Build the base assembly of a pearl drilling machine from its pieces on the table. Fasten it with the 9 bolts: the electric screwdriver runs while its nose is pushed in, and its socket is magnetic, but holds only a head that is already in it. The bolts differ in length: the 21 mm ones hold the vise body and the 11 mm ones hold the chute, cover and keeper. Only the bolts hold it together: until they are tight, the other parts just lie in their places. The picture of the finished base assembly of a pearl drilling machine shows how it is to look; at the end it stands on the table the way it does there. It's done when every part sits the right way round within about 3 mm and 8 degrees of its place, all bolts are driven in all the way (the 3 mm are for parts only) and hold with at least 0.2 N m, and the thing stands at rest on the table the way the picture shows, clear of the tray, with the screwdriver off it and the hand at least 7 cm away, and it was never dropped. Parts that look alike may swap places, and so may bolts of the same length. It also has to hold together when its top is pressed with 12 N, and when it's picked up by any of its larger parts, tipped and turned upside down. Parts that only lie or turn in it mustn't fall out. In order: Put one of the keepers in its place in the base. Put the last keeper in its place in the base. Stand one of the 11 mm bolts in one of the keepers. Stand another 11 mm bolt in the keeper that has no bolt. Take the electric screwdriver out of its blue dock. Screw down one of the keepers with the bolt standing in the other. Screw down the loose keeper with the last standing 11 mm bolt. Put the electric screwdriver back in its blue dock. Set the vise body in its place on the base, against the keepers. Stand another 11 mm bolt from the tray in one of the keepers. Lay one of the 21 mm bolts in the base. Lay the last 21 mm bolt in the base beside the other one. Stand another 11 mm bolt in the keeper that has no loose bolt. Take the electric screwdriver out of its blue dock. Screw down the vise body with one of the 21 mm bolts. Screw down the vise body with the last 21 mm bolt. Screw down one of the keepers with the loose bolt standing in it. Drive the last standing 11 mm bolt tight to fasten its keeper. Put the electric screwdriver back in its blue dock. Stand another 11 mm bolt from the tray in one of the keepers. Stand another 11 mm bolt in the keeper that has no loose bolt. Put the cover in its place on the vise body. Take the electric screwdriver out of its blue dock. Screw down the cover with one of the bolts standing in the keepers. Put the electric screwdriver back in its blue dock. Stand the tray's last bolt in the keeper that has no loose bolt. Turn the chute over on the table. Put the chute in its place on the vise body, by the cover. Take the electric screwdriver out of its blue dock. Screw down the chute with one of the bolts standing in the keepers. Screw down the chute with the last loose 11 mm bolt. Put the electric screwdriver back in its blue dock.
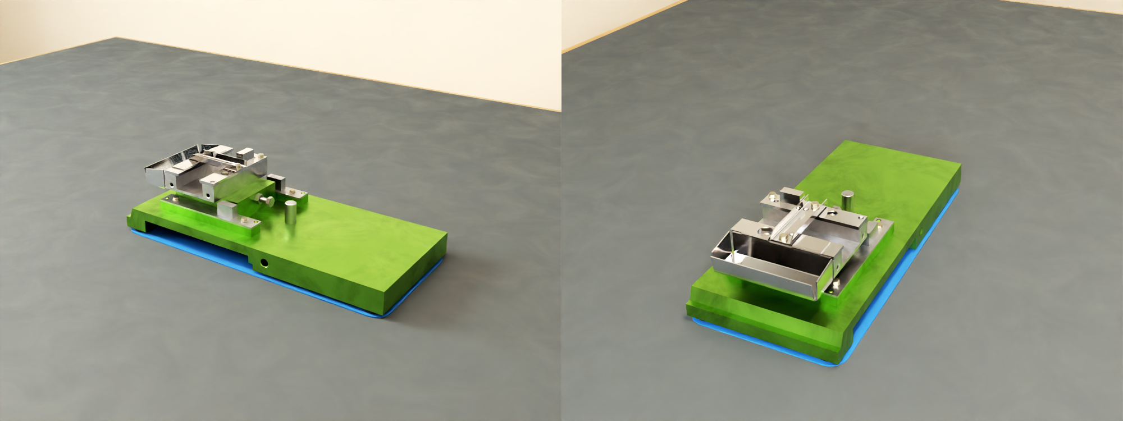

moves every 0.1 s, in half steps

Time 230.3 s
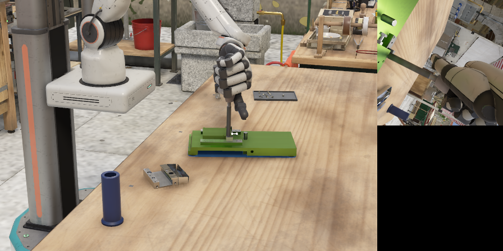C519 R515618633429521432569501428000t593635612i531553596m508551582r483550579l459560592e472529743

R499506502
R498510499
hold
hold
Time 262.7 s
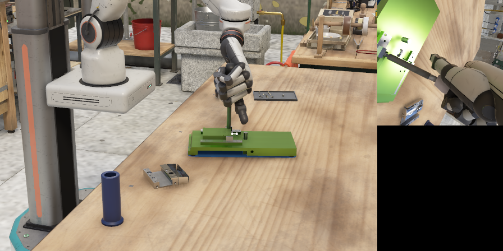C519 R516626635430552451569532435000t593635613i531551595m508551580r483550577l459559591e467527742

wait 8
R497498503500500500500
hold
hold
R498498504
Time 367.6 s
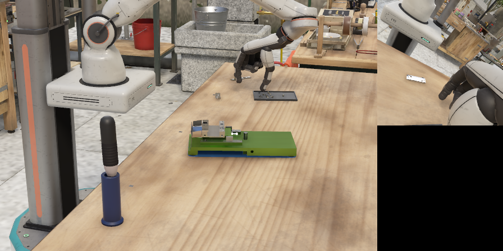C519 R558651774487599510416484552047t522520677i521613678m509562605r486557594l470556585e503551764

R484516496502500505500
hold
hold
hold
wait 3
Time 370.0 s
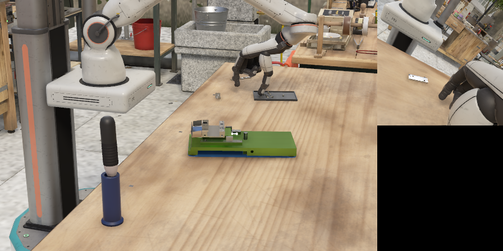C519 R557654774486598510417483552047t521520677i521613678m509562605r486557594l470556585e504552764

R496498500
R493498501
R490500502
R490500504
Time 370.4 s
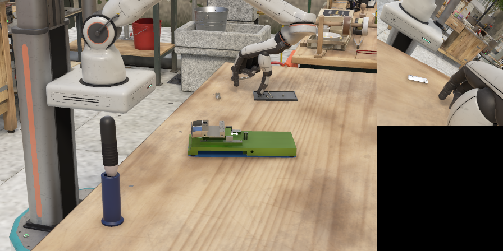C519 R556654774486598510417483552047t521520677i521613678m509562605r486557594l470556585e504552764

R490500504
hold
hold
hold
Rt499499500
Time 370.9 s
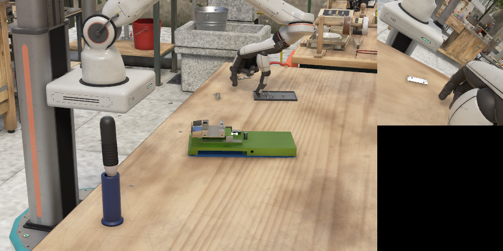C519 R555654775486599510417483552047t521520677i521613678m509562605r486557594l470556585e503551764

hold
hold
hold
hold
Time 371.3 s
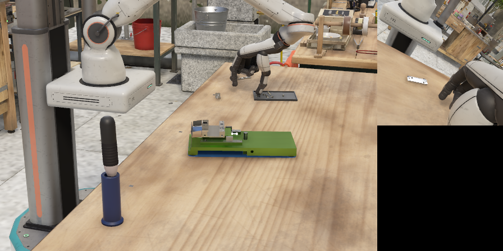C519 R555654775486599510417483552047t521519677i521613678m509562605r486557594l470556585e503551764

hold
hold
Rt501500500
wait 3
Rt500501500
hold
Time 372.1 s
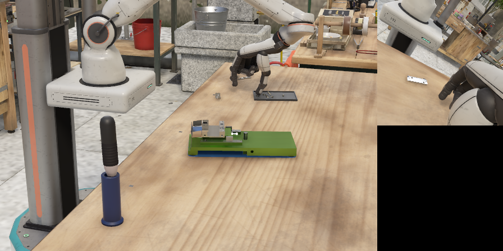C519 R555654775486599510417483552047t521520677i521613678m509562605r486557594l470556585e503551764

hold
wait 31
R498498499500504500500t501501499i500497494
R496492498501514498500t501506491i501491484
R495488496503528499500t501511482i502489480
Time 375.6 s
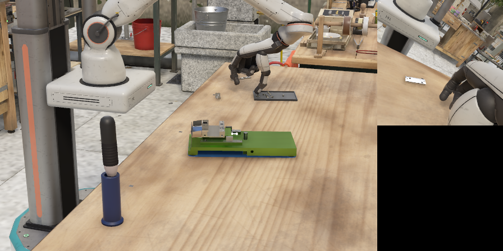C519 R555653775487599511421483558037t522525671i522605666m509562605r486557594l470556585e502549764

R497488492503542499500t500507485i502490486
R496494494504550500500t500502491i502490494
R495494496504556500500t501505494i501490499
R495494496504560502500t502511496i502488500
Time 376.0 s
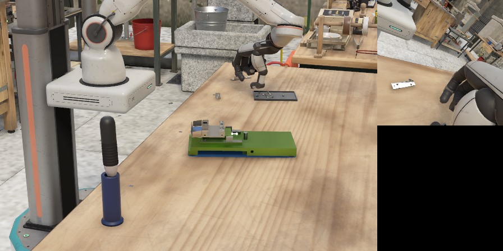C519 R555652775492598517449482584023t523533656i524592657m509562605r486557594l470556585e496543758

R497494497505562504500i501489500
R497494497504560506500t501507499i501494500
R499494497502562505500t500506499i500497499
R499494497502562505500t500508500i500499500
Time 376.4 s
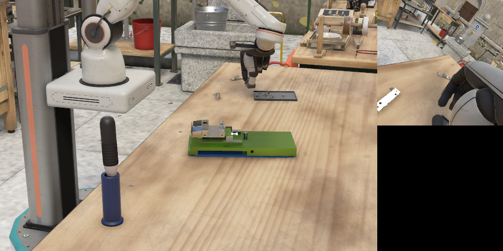C519 R555651775496598521494479598008t524544655i525584657m509562605r486557594l470556585e487536754

R497496497501560507500t500499499i500497499
R497496497501558509500t501506496i502490495m500500497r500500497l500500497
R497494497499560508500t502514493i503483491m500500495r500500496l501500496
R499494497497562507500t502519492i503483490r500500496l501501496
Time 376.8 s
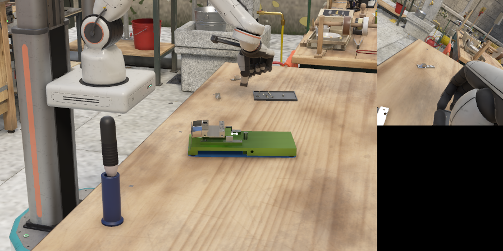C519 R555651775499597522540480590000t526554650i528572651m509562601r486557590l470556581e477528754

R499494497497560507500t501512496i501492496m500500495r500500496l501501496
R498494499497560507500t499495504i498511506m500500503r500500503l500500503
R498496499495560507500t499495505i498511506m500500503r500500503l500499502
R499496497495560507500l500499502
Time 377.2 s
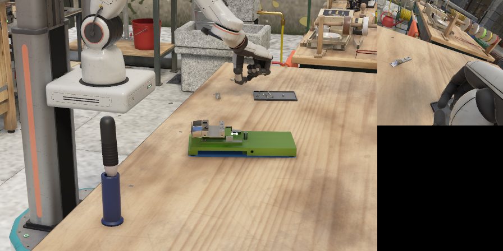C519 R556651774502598520577486563000t525552654i526581656m509562602r486557592l470556582e465521759

R501496498495560507500m500500503r500500502l500500502
R501496498493560506500t500499500
R501496498493560506500l500500502
R501496498493560506500
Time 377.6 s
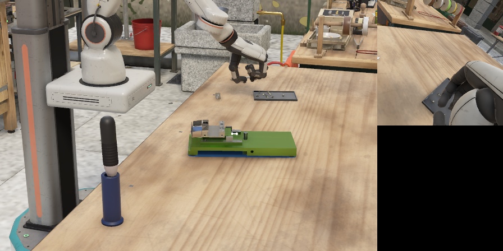C519 R557651773504599516597492522000t524550654i526583657m509561605r486557593l470556584e453517765

R501496498493560506500
R501496498493560506500
R502498496493560506500
R504498495494560504500
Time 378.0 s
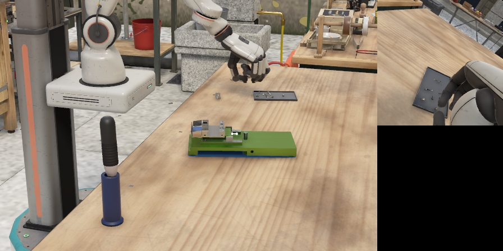C519 R557651771505599510597497475000t525550654i526583657m509561605r486557593l470555584e447515770

R503496497494558504500
R505494498493558506500
R504498500495560507500
R503500499495560507500
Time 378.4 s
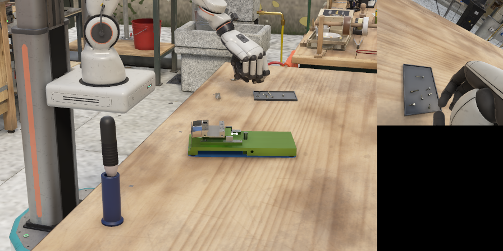C519 R558651770505600505575500434000t525550654i526583657m509561605r486557593l470555584e450516773

R503500497495560507500
R503502497498560506500
R503502497498560506500
R505502498498558506500
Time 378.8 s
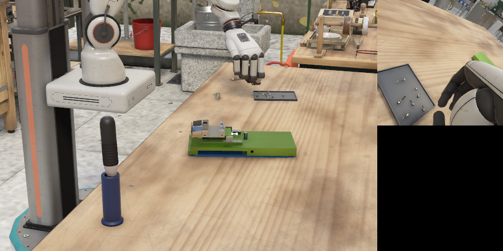C519 R558651768503600502538501408000t525550654i526583657m509561605r486557593l470555584e460519777

R505502498498556506500
R503502497498550506500
R504504495498542506500
R503506493500530504500
